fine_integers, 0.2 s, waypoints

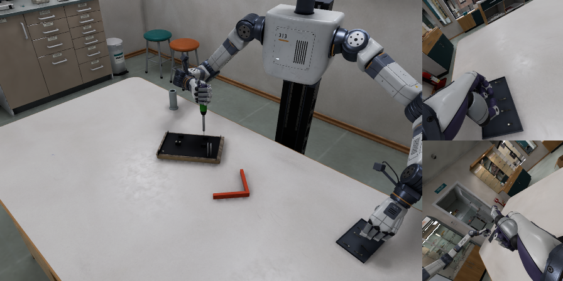R 422 -182 275, -23 97 3, 97 23 2, 0, tips 54 100 78, 23 34 62, 5 30 65, -11 33 71, -28 43 75. L 605 453 38, -5 -24 -97, -98 19 0, 1, tips 17 -35 106, 19 -59 108, 6 -44 74, -10 -40 66, -21 -39 60. Base. Camera 1403 373 856, -69 -41 -59, -51 86 0
42182,-18188,27530,-10141,-12972,-10626,0,5410,10036,7779,2278,3395,6201,524,2995,6550,-1113,3295,7111,-2830,4255,7523,60485,45277,3804,18676,-22688,2299,83,1731,-3542,10640,1869,-5854,10822,626,-4397,7439,-971,-3991,6621,-2143,-3945,5951,0,0,0

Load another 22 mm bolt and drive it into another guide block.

42143,-18218,27157,-10076,-13001,-10697,0,5409,10036,7785,2218,3543,6130,541,3237,6146,-1141,3444,6799,-2832,4249,7424,60468,45285,3814,18678,-22691,2301,105,1717,-3480,10658,1899,-5912,10839,624,-4404,7456,-971,-3993,6634,-2119,-3955,5961,-5,-18,1
